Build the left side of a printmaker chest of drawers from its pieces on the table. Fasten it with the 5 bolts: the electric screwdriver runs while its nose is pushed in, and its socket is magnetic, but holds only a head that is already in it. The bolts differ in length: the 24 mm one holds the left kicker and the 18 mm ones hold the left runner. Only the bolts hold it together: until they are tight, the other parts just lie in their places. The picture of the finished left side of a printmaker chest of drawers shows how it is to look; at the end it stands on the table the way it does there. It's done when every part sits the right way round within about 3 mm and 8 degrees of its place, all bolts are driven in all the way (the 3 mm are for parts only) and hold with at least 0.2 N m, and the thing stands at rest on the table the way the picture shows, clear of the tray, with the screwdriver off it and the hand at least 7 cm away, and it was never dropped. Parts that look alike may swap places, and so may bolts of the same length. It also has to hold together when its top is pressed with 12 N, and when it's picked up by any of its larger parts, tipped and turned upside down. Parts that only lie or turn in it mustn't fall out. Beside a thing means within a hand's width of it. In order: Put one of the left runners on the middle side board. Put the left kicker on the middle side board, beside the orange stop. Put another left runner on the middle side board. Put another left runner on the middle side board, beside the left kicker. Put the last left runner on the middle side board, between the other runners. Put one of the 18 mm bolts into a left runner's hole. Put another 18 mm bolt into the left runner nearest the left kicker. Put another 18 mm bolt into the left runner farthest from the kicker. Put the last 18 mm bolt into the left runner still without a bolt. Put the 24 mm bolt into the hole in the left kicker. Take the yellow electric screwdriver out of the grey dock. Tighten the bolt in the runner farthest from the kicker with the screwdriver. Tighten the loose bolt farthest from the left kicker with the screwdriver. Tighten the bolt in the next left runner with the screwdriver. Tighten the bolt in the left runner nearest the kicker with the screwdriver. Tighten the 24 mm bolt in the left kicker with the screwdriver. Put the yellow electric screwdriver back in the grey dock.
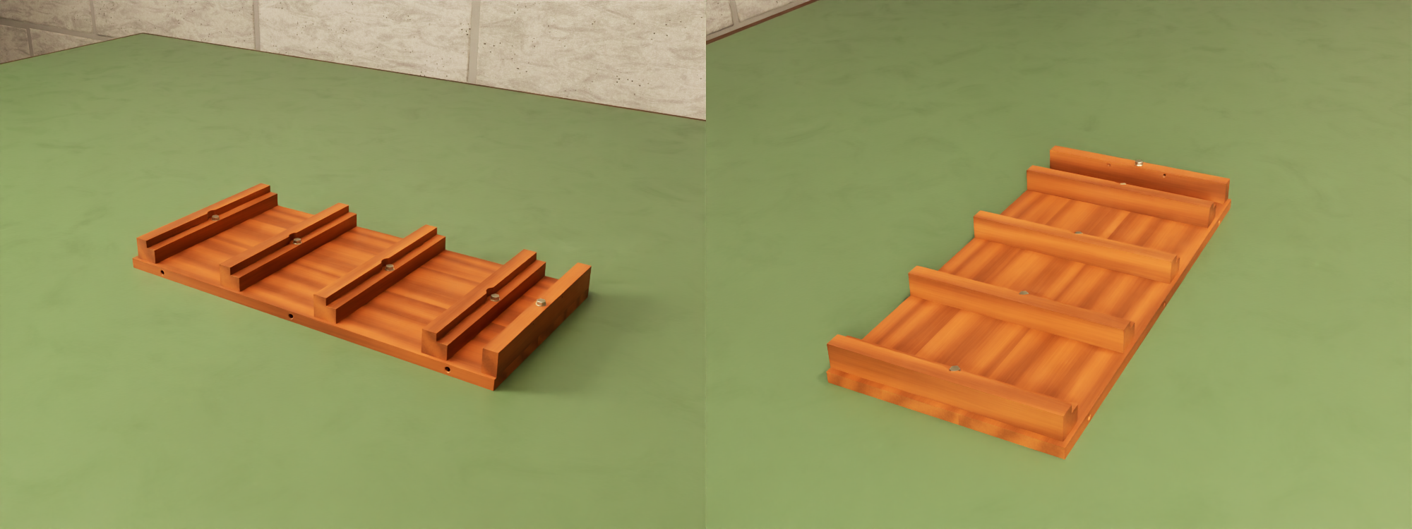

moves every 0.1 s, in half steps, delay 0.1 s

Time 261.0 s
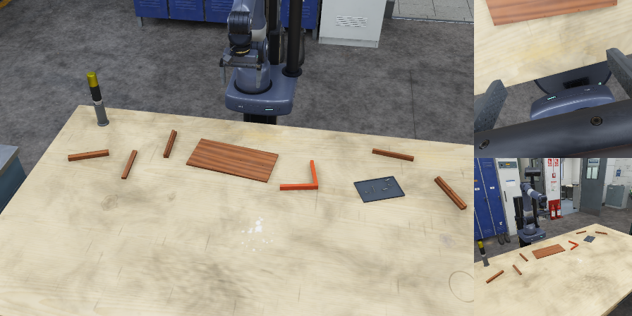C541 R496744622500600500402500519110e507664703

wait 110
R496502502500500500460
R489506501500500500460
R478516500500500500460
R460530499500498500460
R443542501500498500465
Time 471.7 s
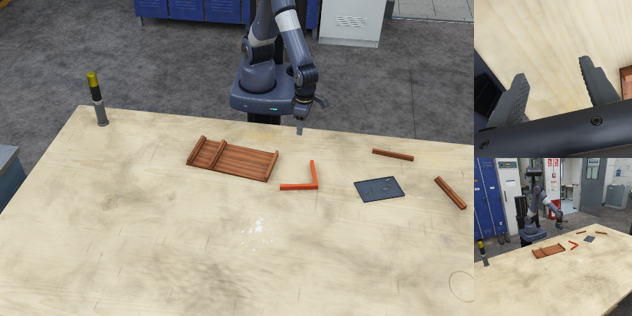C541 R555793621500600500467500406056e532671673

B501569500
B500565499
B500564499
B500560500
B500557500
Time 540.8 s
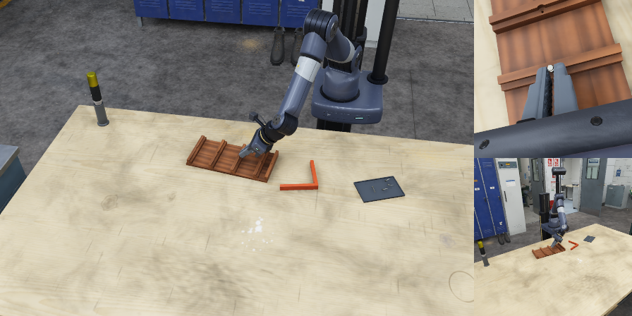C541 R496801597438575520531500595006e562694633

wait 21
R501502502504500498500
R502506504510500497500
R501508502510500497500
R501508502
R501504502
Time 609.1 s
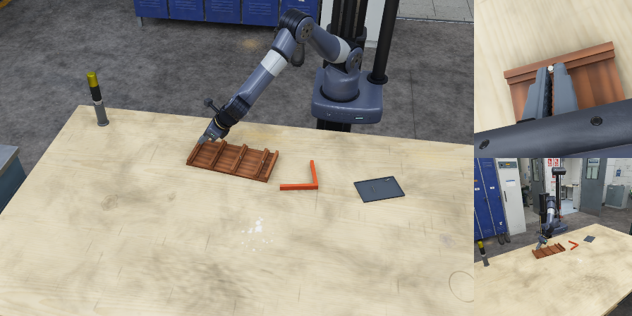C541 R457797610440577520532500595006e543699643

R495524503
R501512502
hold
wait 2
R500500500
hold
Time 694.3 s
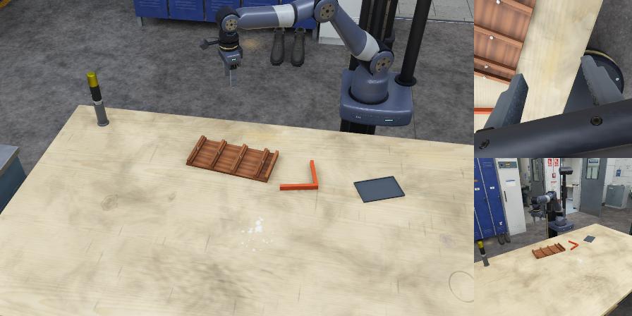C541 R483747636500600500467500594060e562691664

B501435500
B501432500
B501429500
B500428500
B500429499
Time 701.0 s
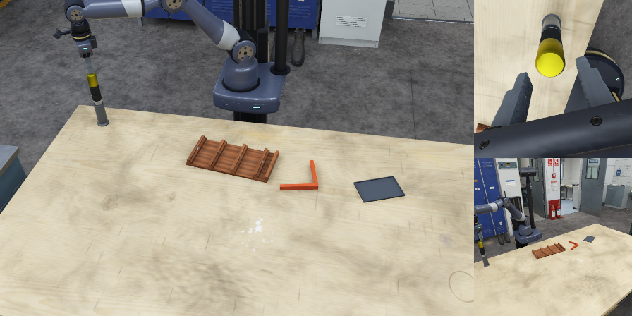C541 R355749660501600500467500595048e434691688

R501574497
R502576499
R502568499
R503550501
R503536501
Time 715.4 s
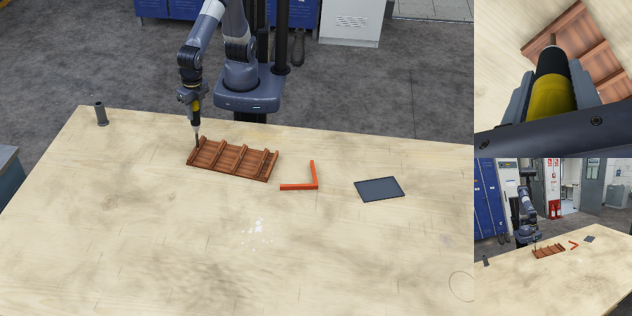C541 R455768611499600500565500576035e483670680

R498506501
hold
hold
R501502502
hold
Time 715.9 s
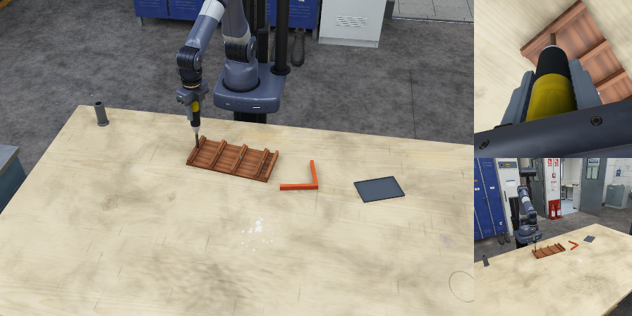C541 R455768611500600500565500576035e483670680

hold
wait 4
R500504500
hold
hold
hold
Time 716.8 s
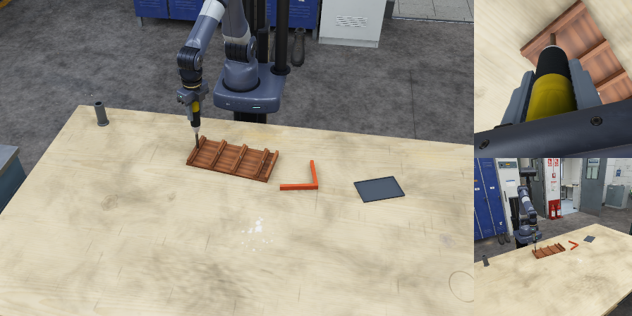C541 R455769611500600500565500576035e483670680

R499504503
hold
hold
hold
R500504500
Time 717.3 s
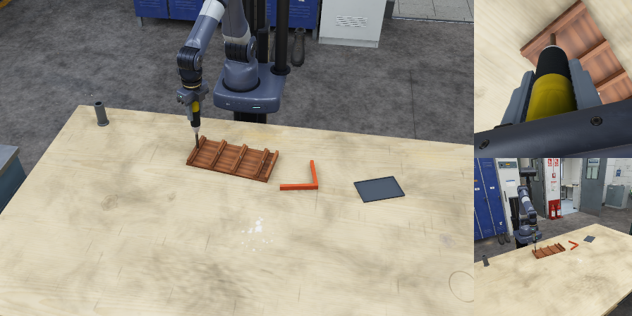C541 R455769611500600500565500576035e483670680

hold
hold
hold
R501504502
hold
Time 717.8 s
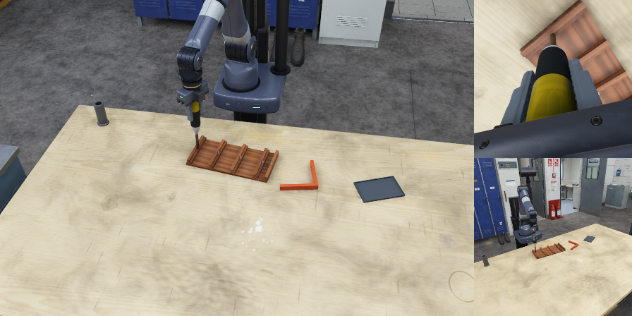C541 R455769611500600500565500576035e483670680

hold
hold
R498506501
hold
hold
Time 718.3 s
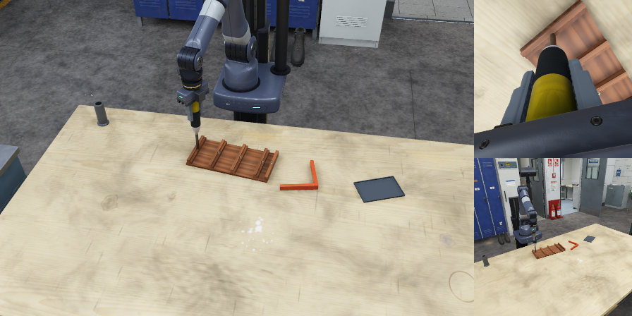C541 R455769611500600500565500576035e483670680

R501504502
hold
hold
hold
hold
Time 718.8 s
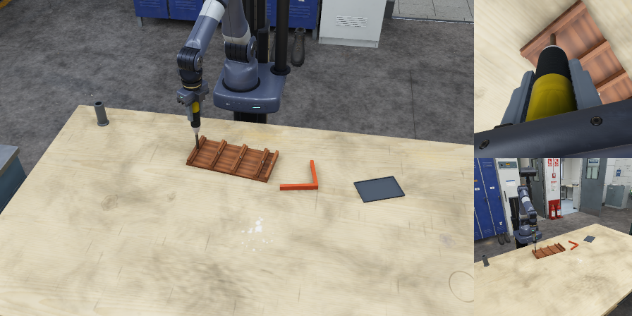C541 R455769611500600500565500576035e483670680

hold
hold
R500506500
hold
hold
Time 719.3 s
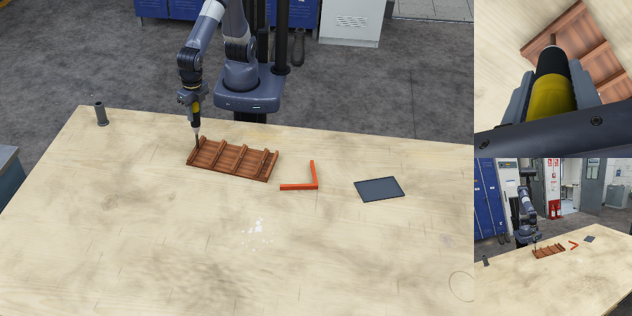C541 R455769611500600500565500576035e483670679

hold
hold
hold
hold
R499506503
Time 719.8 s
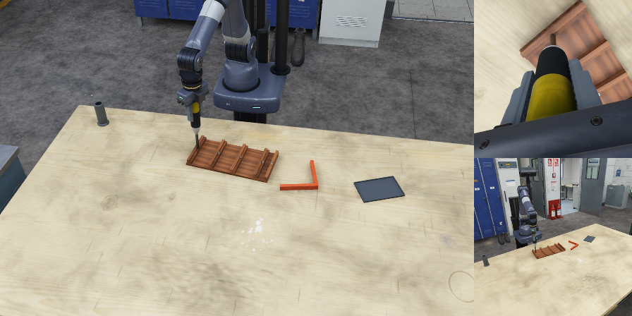C541 R455770611499600500565500576035e483670679

hold
hold
hold
hold
hold
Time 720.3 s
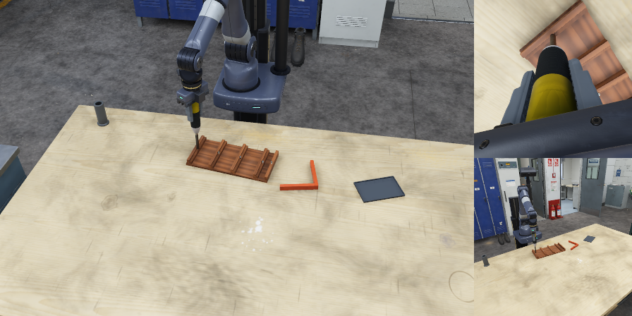C541 R455770611500600500565500576035e483670679

hold
R500506500
hold
hold
hold
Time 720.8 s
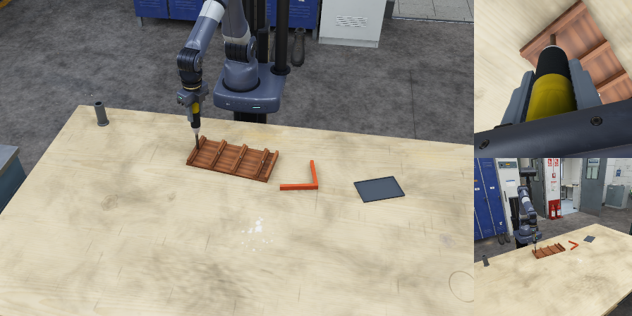C541 R455770611500600500565500576035e483670679

hold
hold
R501506502
hold
hold
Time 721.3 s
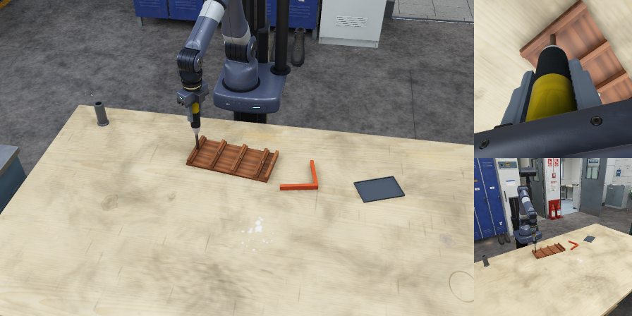C541 R455770611500600500565500576035e483670679

hold
hold
hold
hold
hold
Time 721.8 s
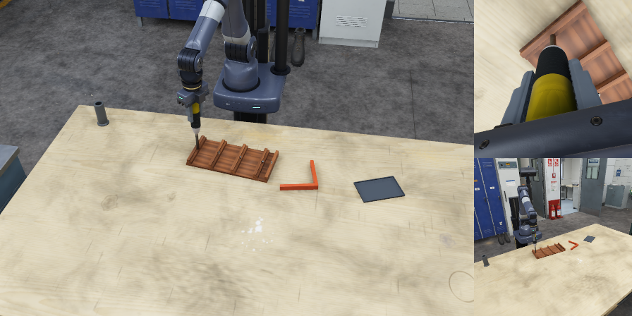C541 R455770611499600500565500576035e483670679

R498506501
hold
hold
R501504502
hold
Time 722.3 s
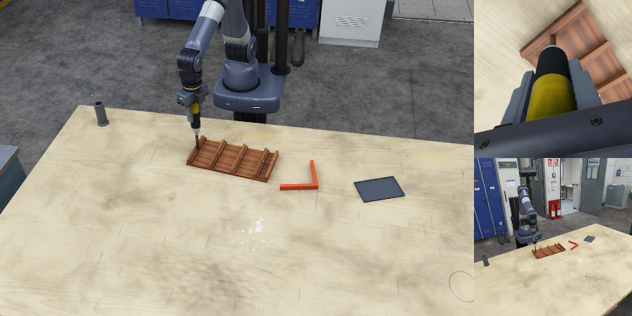C541 R455770611500600500565500576035e483670679

hold
hold
hold
hold
hold
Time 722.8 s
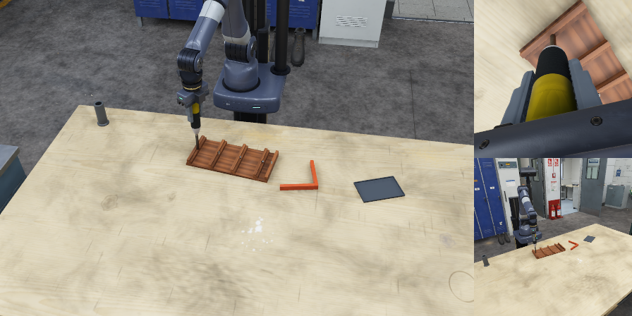C541 R455770611500600500564500576035e483670679

hold
hold
hold
hold
hold
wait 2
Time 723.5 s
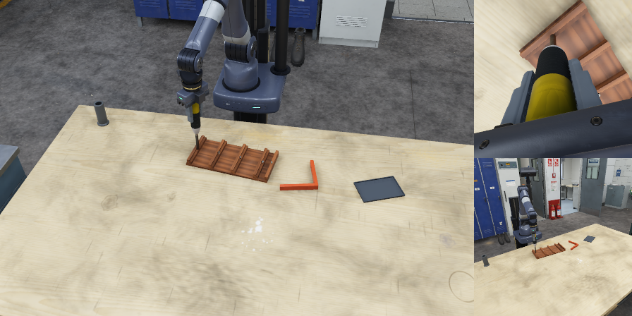C541 R455770611500600500565500576035e483670679

hold
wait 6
R500502500
R504498498504500503500
R512496492509500509500
R523500482515500517500
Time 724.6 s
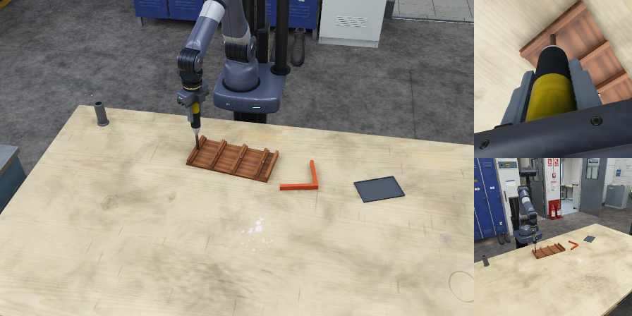C541 R455770611499600501565500576035e483670679

R528502475519500522500
R532504474521500525500
R532506474520500524500
R528508475518500523500
R525508479516500519500
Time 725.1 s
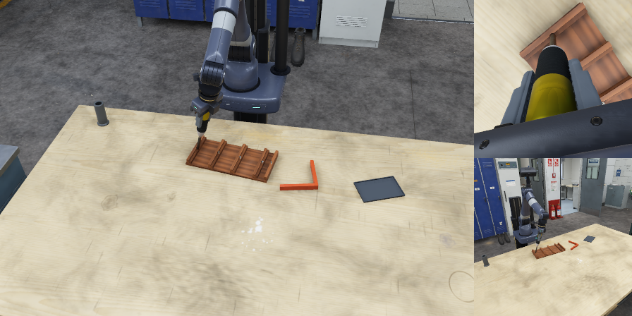C541 R463771604478596519565500576035e488675667

R517506485511500513500
R508502494505500506500
R502496499
R501494502
R501490502
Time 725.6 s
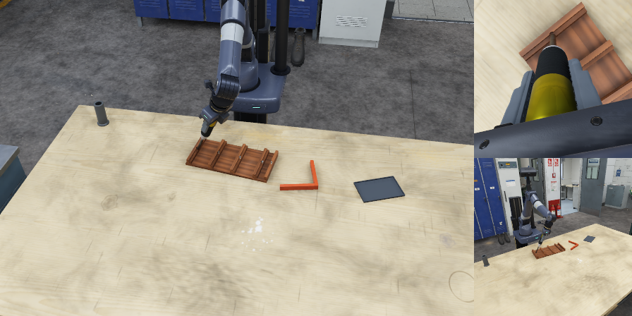C541 R467773601468590528565500576035e491680659

R499490503
R499492503
hold
hold
hold
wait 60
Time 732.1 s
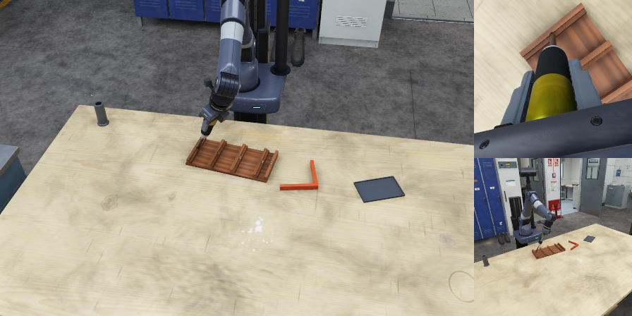C541 R467772601468591528565500576035e491679659

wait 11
R501492502
R501484502
R503472505496500495500
R506462508489500487500
R513458514480500476500
R521462516472500469500
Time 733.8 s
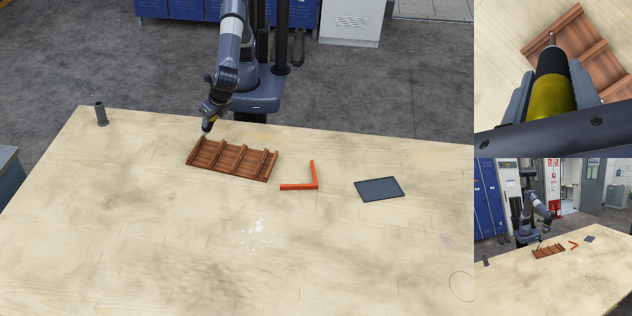C541 R468767601472593524565500576035e491677664

R524468517472500469500
R520474515478500473500
R514482511484500481500
R508488507489500487500
R504492505495500494500
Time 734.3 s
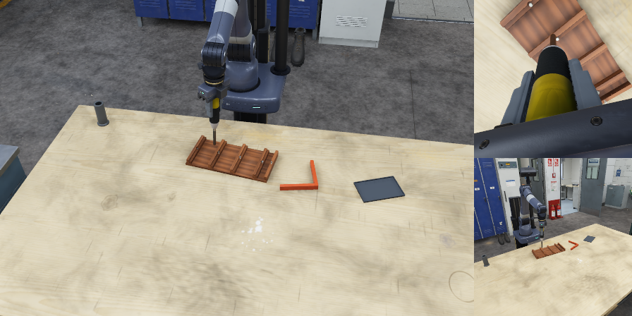C541 R473760605496600503565500576035e490669680

hold
hold
hold
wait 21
R498500501
R500504500
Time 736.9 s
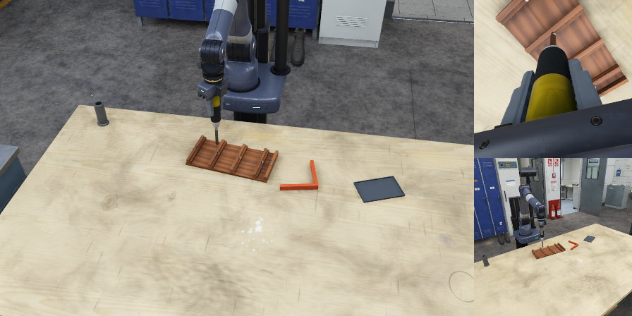C541 R474759605499600501565500576035e489669682

R502508499
R503508501
R501508502
R501508502499500498500
R502508499
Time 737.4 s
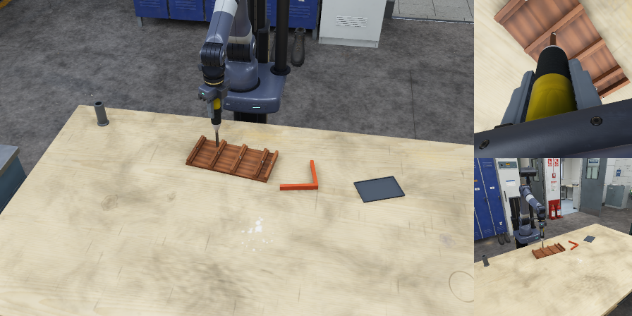C541 R474762605499600500565500576035e489669680

R502508499
R502508499
R501508502
R501506502
R502506499
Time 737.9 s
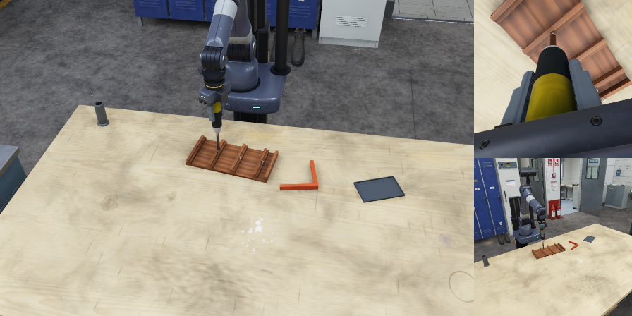C541 R474765605500600500565500576035e489669679

R502506499
R500504500
R499502503
R499502503
hold
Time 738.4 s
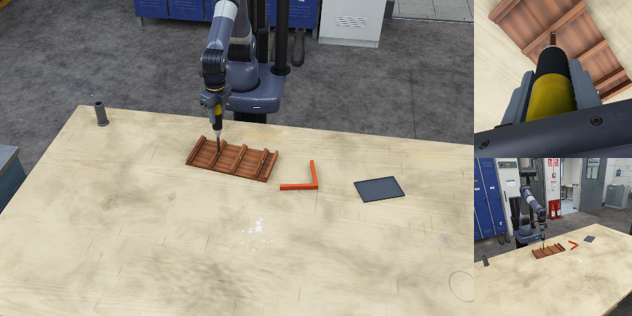C541 R475767604500600500565500576035e489670678

hold
R499500503
hold
R498502501
R500504500
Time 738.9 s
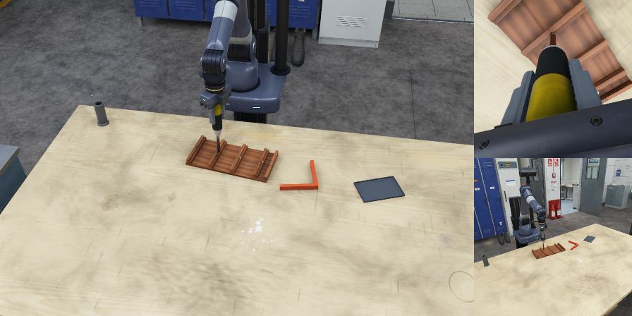C541 R475768604500600500565500576035e489670678

R501506502
R501506502
hold
R499506503
hold
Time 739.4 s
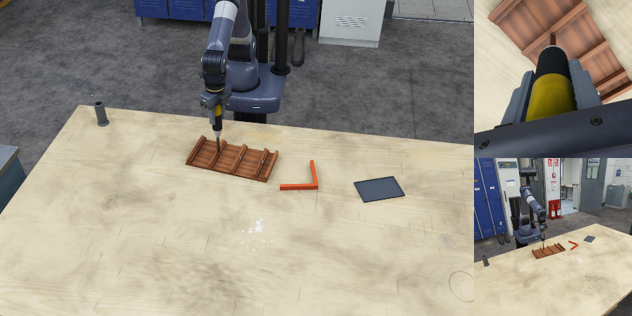C541 R475768604500600500565500576035e489670678

hold
hold
R500504500
hold
R501506502
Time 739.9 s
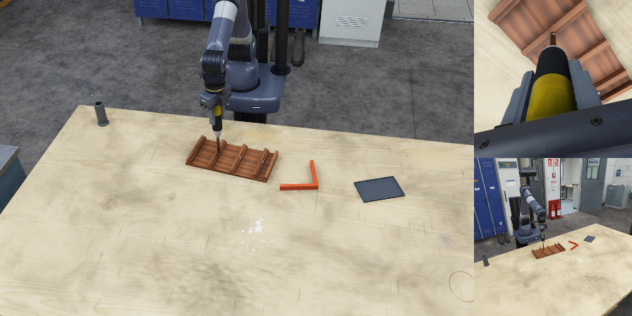C541 R474768604500600499565501576035e489670678

hold
hold
hold
R500506500
hold
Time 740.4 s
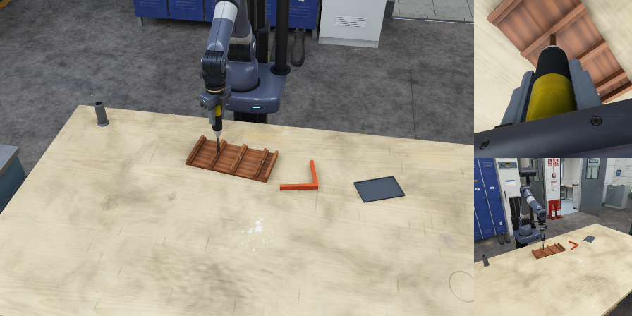C541 R475768604500600501565500576035e489670677

hold
hold
hold
R501504502
hold
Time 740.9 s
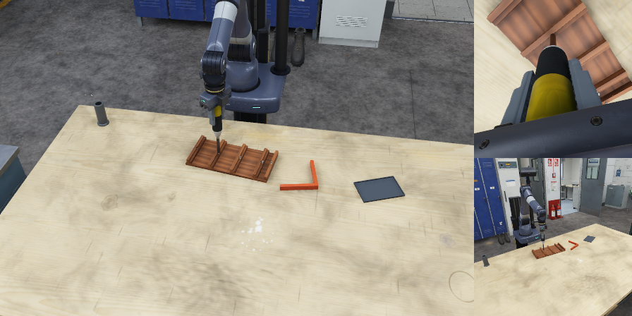C541 R475769604500600500565500576035e489670677

R500504500
R500504500
hold
hold
hold
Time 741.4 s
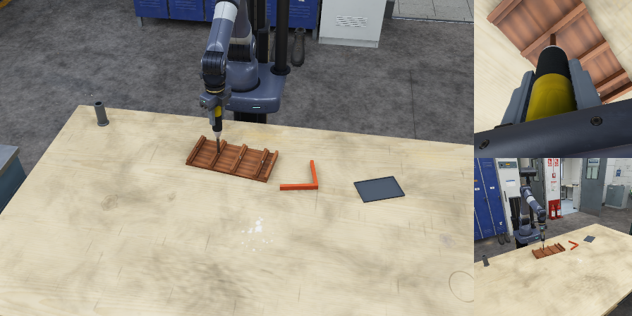C541 R475769604500600501565500576035e489670677

R501504502
hold
R500506500
hold
hold
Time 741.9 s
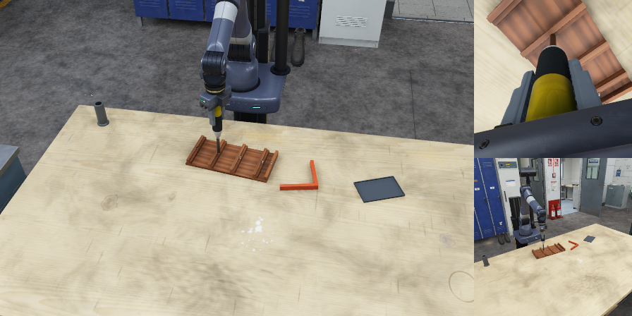C541 R475769604499600500565500576035e489670677

hold
hold
hold
hold
hold
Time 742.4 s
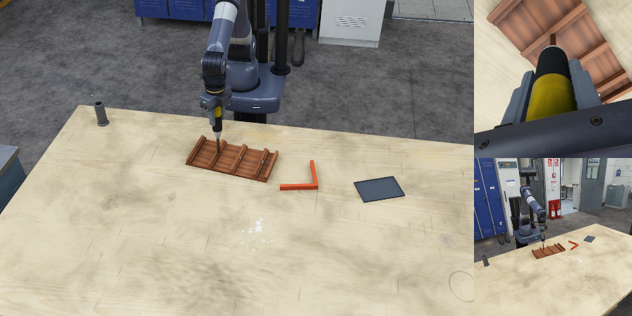C541 R475769604500600501565500576035e489670677

R501506502
hold
hold
hold
hold
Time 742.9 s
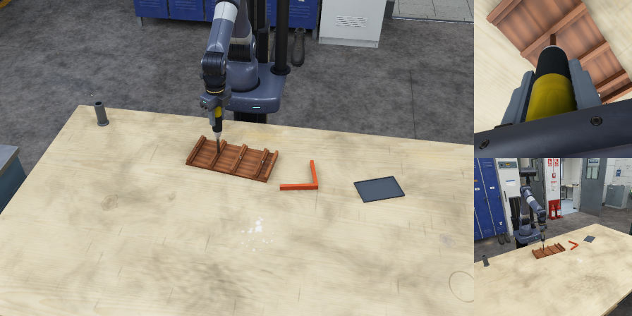C541 R475770604499600500565500576035e489670677

hold
hold
hold
hold
R500506500
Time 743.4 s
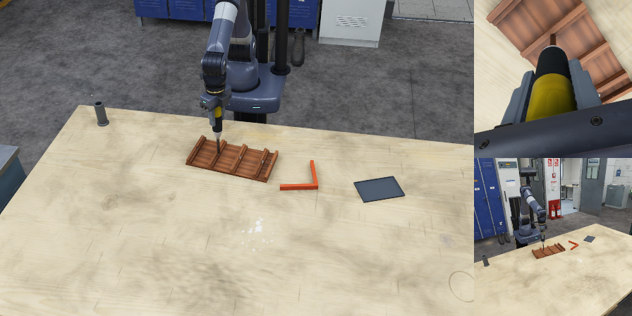C541 R475770604499600500565500576035e489670677

hold
hold
hold
hold
hold
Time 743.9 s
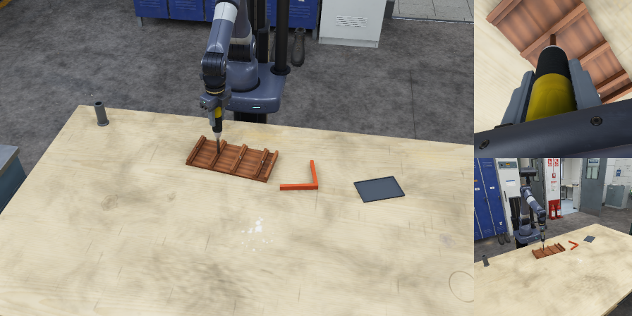C541 R475770604500600501565500576035e489670677

hold
R501506502
hold
hold
hold
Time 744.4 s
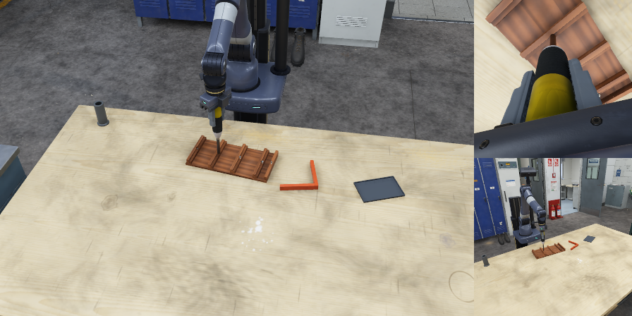C541 R475770604499600500565500576035e489670677

hold
hold
hold
R500506500
hold
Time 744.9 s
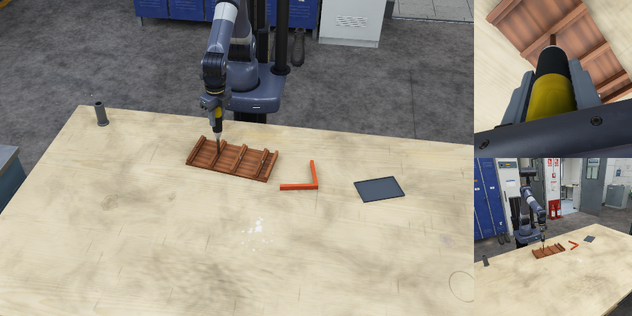C541 R475770604499600500565500576035e489670677

hold
hold
hold
hold
hold
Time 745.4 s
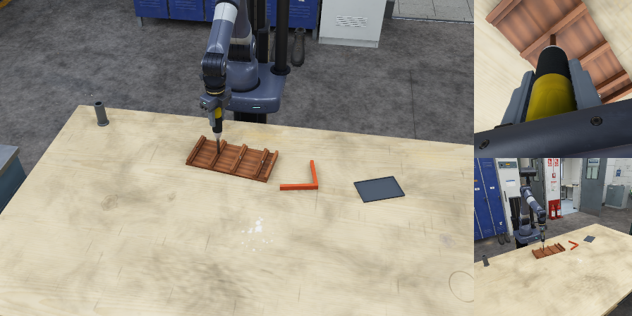C541 R475770604500600501565500576035e489671676

R501506502
hold
hold
hold
hold
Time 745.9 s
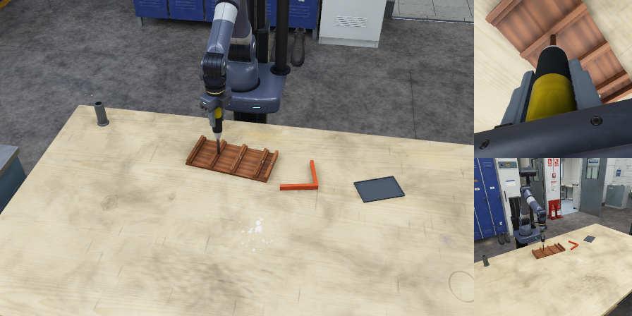C541 R475771604499600500565500576035e489670676

hold
hold
hold
hold
hold
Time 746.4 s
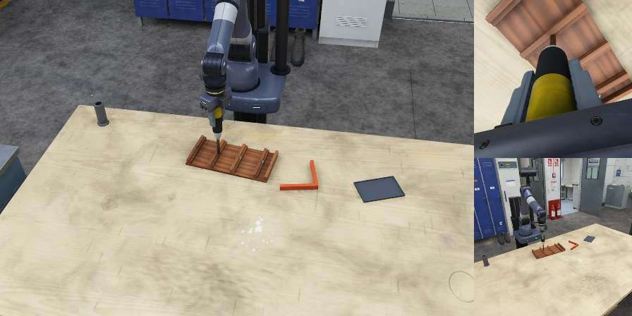C541 R475771604499600500565500576035e489670676

hold
hold
R500504500
R502500499503500501500
R506494495505500506500
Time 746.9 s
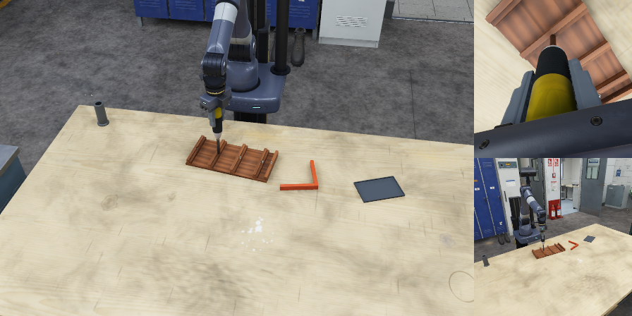C541 R475771604499600500565500576035e489670676

R516496488511500515500
R525502479518500520500
R529504473521500525500
R531506472521500525500
R530508475518500524500
